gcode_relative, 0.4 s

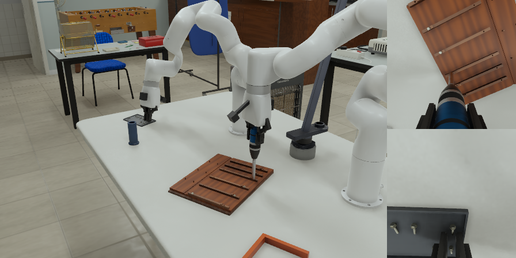R 393 -667 36, 23 9 -97, -36 93 0, 10. L 305 81 190, 1 -1 -100, 0 -100 1, 37. Camera 1018 978 688, -44 -81 -39, -88 48 -3

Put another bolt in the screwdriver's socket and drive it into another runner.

T1 G91 G1 X-0.1 Y-0.2 Z-3.2
T2 G91 G1 X0.0 Y0.0 Z0.0 A0.0 B0.0 C0.0 S27.5
